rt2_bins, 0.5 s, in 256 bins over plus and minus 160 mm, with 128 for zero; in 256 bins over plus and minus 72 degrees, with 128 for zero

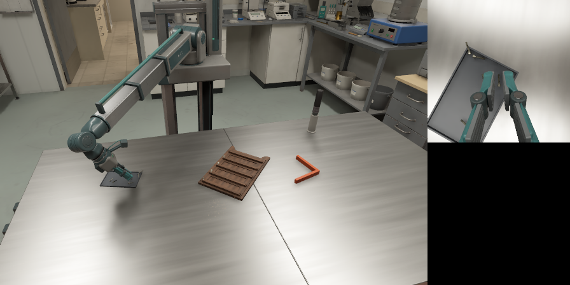R 693 -366 52, -12 54 -84, 98 21 0, 10. Base. Camera 1616 -243 773, -81 20 -55, 24 97 0

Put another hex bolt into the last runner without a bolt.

0 128 128 119 128 128 129 227 128 128 128
